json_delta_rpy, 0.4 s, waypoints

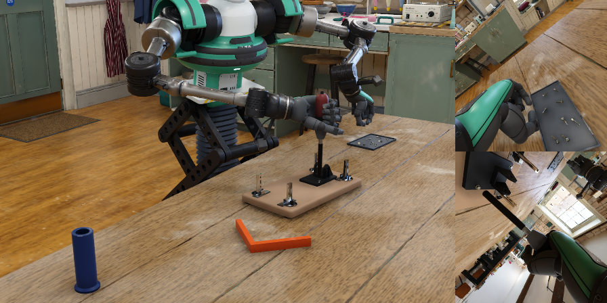R 678 -146 191, 96 28 -8, -29 94 -21, 0, tips 35 63 103, 20 37 69, 5 35 70, -9 30 67, -21 29 65. L 389 292 46, 8 2 -100, 23 -97 0, 4, tips 17 -33 106, 18 -61 108, 6 -43 74, -10 -40 66, -22 -39 60. Base. Camera 1634 -1264 594, -75 59 -31, 62 78 -1

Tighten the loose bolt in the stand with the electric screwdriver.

{"right": {"position": {"x": -0.4, "y": -0.1, "z": -4.4}, "rotation": {"roll": -0.1, "pitch": 0.2, "yaw": 0.0}, "thumb": {"thumb_x": -0.7, "thumb_y": 1.8, "thumb_z": -1.3}, "index": {"index_x": 0.3, "index_y": 7.0, "index_z": -13.0}, "middle": {"middle_x": -0.5, "middle_y": 7.8, "middle_z": -13.3}, "ring": {"ring_x": -1.4, "ring_y": 10.0, "ring_z": -17.1}, "little": {"little_x": -0.1, "little_y": 10.0, "little_z": -18.0}}, "left": {"position": {"x": -0.3, "y": 0.3, "z": 0.2}, "thumb": {"thumb_x": 0.0, "thumb_y": 0.2, "thumb_z": 0.0}, "index": {"index_x": 0.6, "index_y": 0.6, "index_z": 0.0}, "middle": {"middle_x": -0.1, "middle_y": 0.0, "middle_z": -0.4}, "ring": {"ring_x": 0.0, "ring_y": -0.2, "ring_z": -0.6}, "little": {"little_x": 0.1, "little_y": 0.0, "little_z": 0.1}}, "base": {"forward": 0.1, "left": -0.2, "turn_left": 0.0}}
